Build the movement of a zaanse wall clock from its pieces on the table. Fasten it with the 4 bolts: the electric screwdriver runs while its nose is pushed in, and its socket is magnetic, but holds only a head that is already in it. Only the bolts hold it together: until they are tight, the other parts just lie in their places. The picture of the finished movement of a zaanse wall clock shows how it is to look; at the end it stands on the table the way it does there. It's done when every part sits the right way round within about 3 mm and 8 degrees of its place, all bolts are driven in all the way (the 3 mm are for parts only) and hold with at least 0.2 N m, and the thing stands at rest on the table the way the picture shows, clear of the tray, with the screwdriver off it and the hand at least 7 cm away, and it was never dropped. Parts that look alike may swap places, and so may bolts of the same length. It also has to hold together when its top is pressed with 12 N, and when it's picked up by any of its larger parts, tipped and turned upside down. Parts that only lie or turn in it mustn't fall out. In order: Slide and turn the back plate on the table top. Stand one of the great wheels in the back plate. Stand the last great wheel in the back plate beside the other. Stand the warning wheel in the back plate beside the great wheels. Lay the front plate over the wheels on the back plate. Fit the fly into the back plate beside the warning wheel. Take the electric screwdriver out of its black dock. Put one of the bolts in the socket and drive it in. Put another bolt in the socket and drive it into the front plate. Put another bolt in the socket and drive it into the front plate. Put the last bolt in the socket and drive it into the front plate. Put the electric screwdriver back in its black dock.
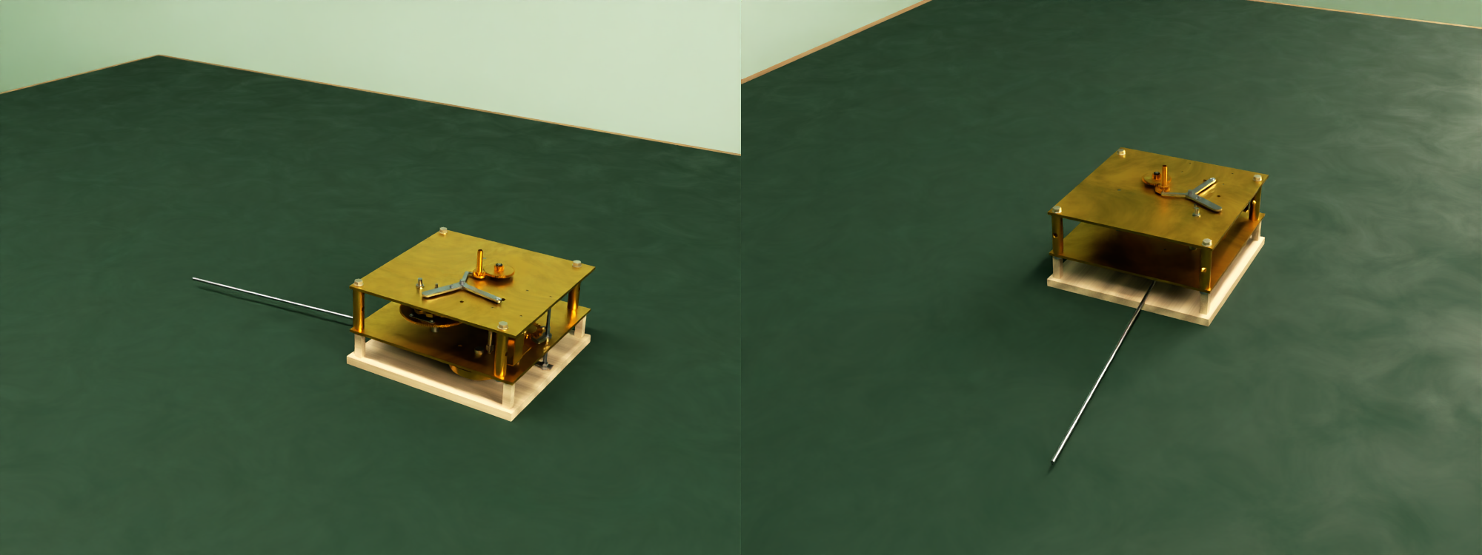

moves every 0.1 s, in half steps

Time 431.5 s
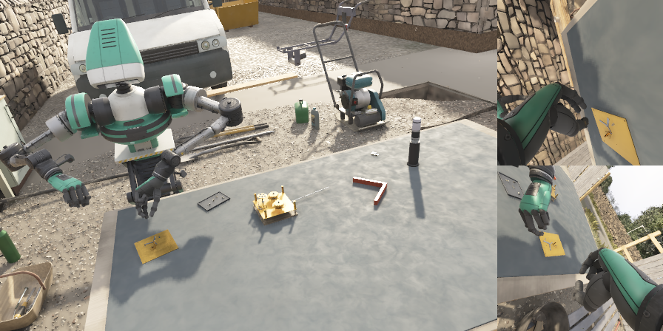C528 R334656498511595470593480469005t517532606i518562608m506543574r490540566l479539560e241629569 L382681515494565424594478474016t515469624i524438626m506438625r490460566l479461560e463624601

R545524495484472500500 L531506485521490532500
R547524493482468499500 L531504485521490532500
R549526494482468499500 L530504487521488532500
R551528494482466498500 L528504488521488532500
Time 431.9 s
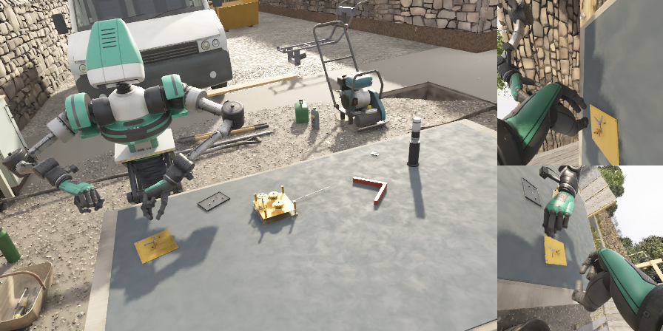C528 R344661496519591462597477493005t517532606i518562608m506543574r490540566l479539560e247635566 L387682513484572433598504480016t515469624i524438626m506438625r490460566l479461560e464629604

R551526494482466498500 L530504489521490532500
R550526496482466499500 L530504487521490532500
R549526496482468499500 L531504485521490532500
R549526494482468499500 L529504485521488532500
